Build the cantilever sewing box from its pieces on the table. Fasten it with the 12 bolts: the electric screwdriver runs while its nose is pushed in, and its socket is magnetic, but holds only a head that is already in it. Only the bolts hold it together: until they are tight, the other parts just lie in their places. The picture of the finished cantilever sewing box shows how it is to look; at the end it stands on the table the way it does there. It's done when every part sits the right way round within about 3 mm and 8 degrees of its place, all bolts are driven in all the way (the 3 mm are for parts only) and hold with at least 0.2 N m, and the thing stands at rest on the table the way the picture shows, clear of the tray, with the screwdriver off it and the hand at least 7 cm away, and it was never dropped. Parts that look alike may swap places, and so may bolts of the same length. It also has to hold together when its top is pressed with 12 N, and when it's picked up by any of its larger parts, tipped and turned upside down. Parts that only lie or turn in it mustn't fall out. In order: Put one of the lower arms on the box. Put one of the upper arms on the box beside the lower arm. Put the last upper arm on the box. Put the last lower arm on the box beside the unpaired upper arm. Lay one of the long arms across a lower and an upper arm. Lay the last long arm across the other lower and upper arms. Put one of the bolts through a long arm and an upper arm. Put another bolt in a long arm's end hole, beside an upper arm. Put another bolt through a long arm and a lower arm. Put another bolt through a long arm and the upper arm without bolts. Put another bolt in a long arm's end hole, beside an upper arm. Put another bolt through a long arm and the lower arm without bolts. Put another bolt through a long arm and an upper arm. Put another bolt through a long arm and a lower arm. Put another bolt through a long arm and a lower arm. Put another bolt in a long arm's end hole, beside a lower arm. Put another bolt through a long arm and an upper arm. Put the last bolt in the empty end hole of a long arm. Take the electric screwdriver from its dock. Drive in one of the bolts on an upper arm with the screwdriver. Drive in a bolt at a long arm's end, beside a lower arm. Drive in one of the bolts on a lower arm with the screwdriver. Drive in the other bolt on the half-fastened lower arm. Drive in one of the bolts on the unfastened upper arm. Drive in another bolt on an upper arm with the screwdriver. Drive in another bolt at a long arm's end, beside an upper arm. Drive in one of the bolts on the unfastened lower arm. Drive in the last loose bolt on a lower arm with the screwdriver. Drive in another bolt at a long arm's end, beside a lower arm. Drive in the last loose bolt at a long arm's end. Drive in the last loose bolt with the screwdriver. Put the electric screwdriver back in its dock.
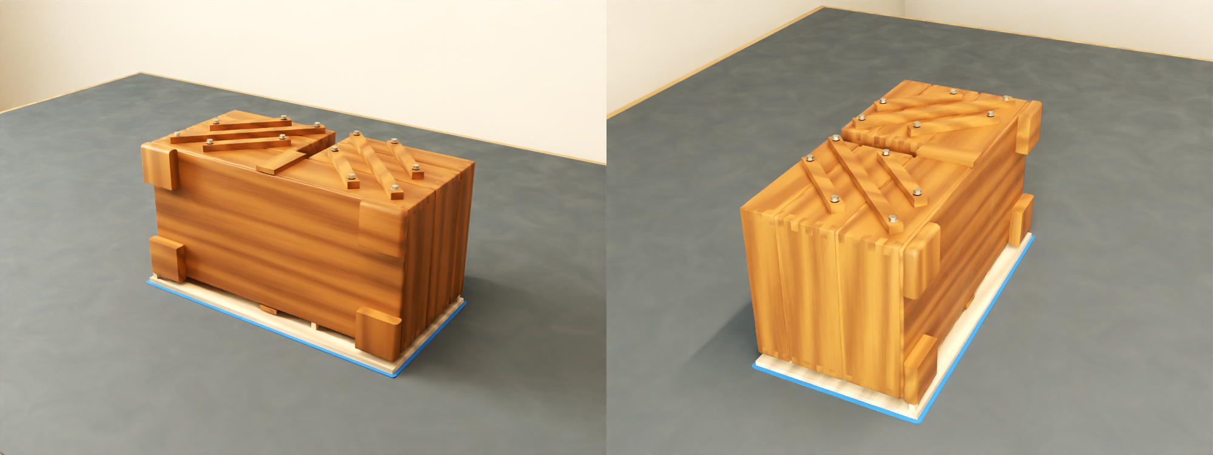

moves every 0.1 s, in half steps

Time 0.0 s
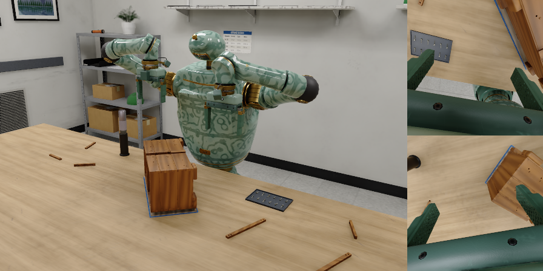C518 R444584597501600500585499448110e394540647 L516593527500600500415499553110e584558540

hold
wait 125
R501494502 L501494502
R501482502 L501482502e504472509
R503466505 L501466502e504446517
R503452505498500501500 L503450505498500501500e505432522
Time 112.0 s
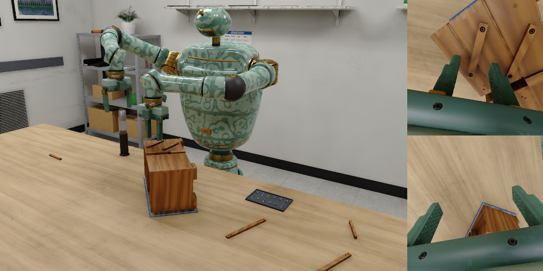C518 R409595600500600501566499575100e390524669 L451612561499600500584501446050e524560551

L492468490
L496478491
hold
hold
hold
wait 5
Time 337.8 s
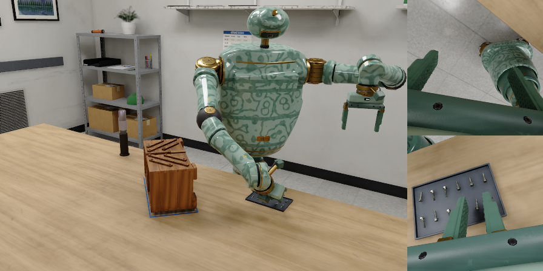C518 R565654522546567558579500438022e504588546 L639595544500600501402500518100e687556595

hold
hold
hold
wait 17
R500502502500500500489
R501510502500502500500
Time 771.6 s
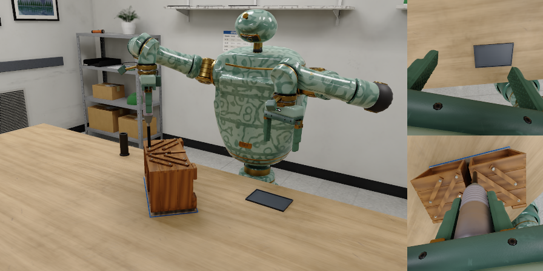C518 R451581544499600500477500597034e433533615 L559595499500600501437499578100e629557506

hold
hold
hold
R501496502
hold
R501498502
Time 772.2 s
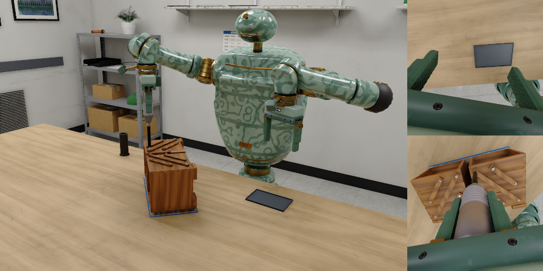C518 R451581544499600500477500597034e433533615 L559595499500600501437499578100e629557506

R500502502
R500504500
R500504500
R502502500
R501506502
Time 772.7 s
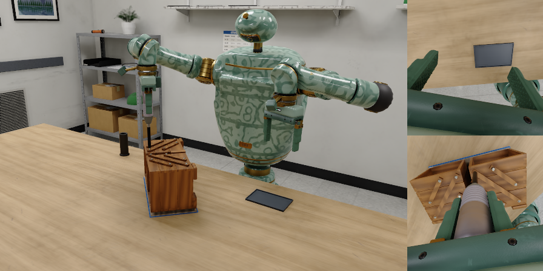C518 R451582544499600500477500597034e433534615 L559595499500600501437500578100e629557506

R501508502
hold
R500506500
hold
hold
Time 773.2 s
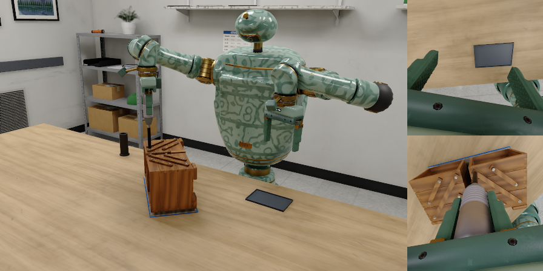C518 R451583544499600500477500597034e433534614 L559595499500600501437499578100e629557506

hold
hold
R500506502
hold
R500506502
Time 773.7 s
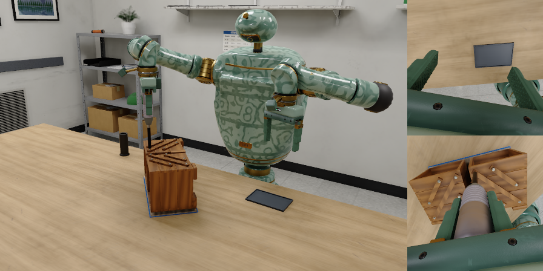C518 R451583544499600500477500597034e433534615 L559595499500600501437499578100e629557506

R500506500
hold
R500506500
R500508502
hold
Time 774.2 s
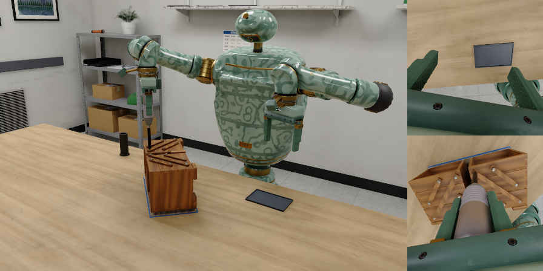C518 R451584544499600500477500597034e433534615 L559595499500600501437499578100e629557506

hold
hold
R500508500
hold
hold
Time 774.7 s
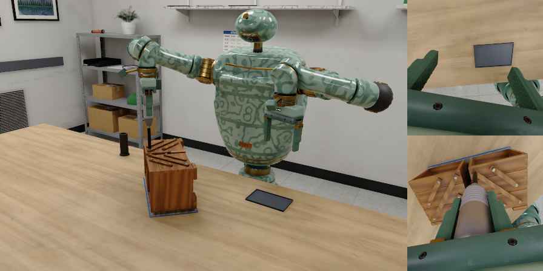C518 R451584544499600500477500597034e433535614 L559595499500600501437500578100e629557506

hold
R500508502
hold
hold
hold
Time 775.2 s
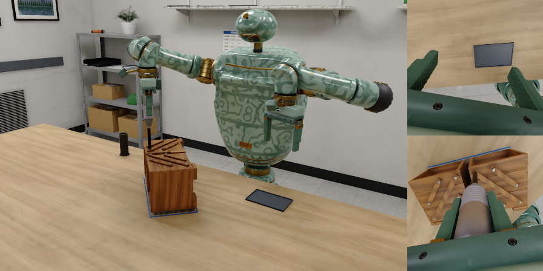C518 R451584544499600500477500597034e433535615 L559595499500600501437499578100e629557506

hold
Re497514497
hold
hold
R500506502
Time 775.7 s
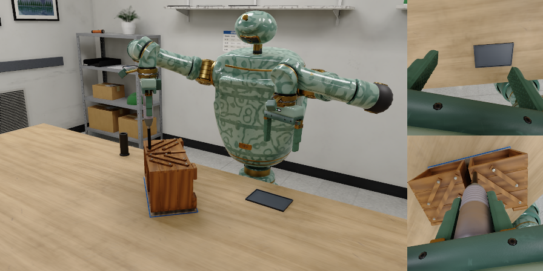C518 R451584544499600500477500597034e433536614 L559595499500600501437499578100e629557506

R500508502
hold
hold
R500508502
hold
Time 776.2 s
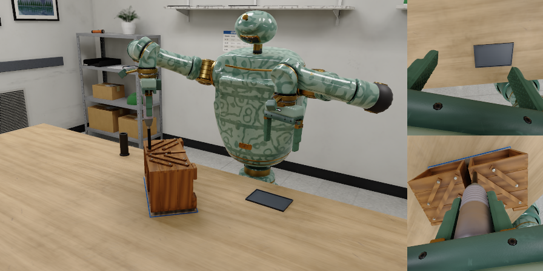C518 R451585544499600500477500597034e433536614 L559595499500600501437499578100e629557506

R500508500
hold
R500508500
R500508502
hold
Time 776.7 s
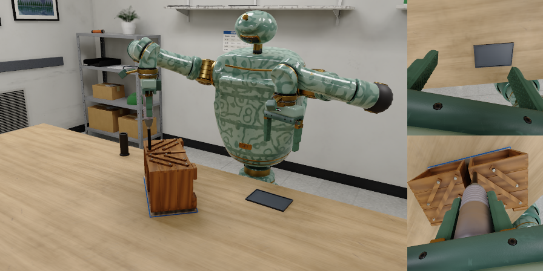C518 R451585544499600500477500597034e433536614 L559595499500600501437499578100e629557506

hold
R500508500
hold
R500508502
hold
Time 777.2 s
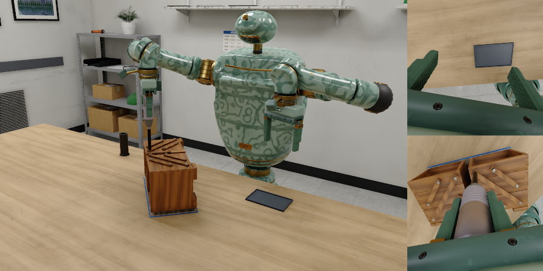C518 R451585544499600500476500597034e433536614 L559595499500600501437499578100e629557506

hold
hold
R500508500
hold
hold
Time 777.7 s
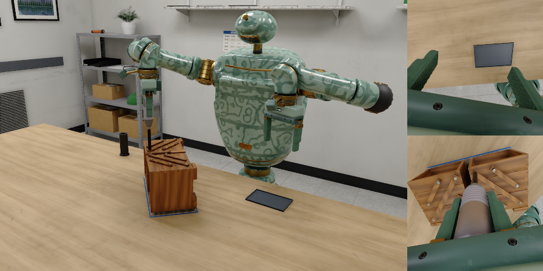C518 R451585544499600500477500597034e433536614 L559595499500600501437499578100e629557506

hold
hold
R500504502
R500486502
R498474510
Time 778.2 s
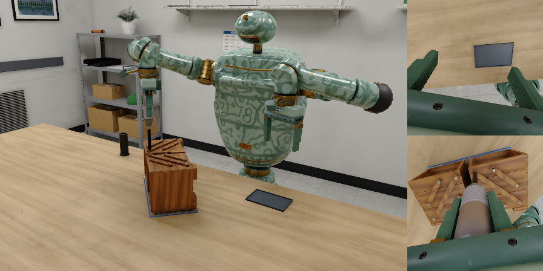C518 R451584544499600500477500597034e433536614 L559595499500600501437499578100e629557506

R492474533
R489478553
R489490553
R491498539
R495504519
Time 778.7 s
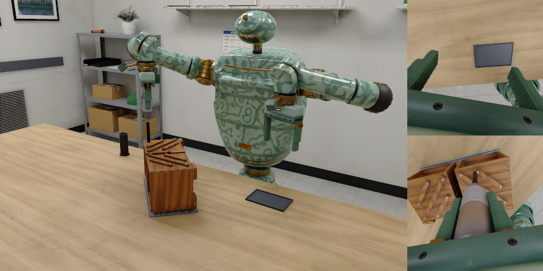C518 R449581554499600500477500597034e430535624 L559595499500600501437499578100e629557506

R499504506
R500502502
R500502502
R501502502
R502504500
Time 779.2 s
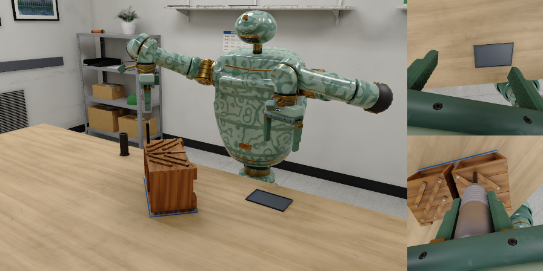C518 R448582555499600500477500597034e429536625 L559595499500600501437500578100e629557506

R502504500
R500508500
R500510500
R500508500
hold
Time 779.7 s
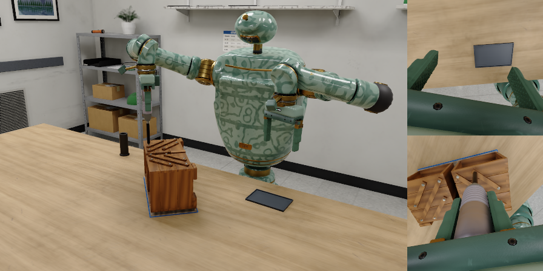C518 R449583555499600500477500597034e429536625 L559595499500600501437499578100e629557506

R500506500
hold
hold
hold
R500506500
